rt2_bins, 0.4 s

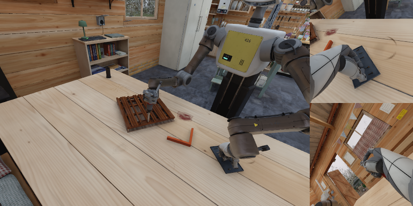R 736 32 230, -1 98 20, 92 -8 39, 0, tips 25 81 121, 25 86 104, 6 47 79, -12 39 73. L 539 385 20, -18 33 -93, 46 86 21, 0, tips 18 -41 122, 19 -61 124, 7 -47 80, -11 -44 71. Base. Camera 1104 475 605, -50 -65 -57, -83 55 9

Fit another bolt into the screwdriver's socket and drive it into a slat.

0 128 128 128 128 128 128 254 128 128 128 128 128 128 128 128 128 128 128 128 128 128 126 128 128 128 255 128 128 128 128 128 128 128 128 128 128 128 128 128 128 128
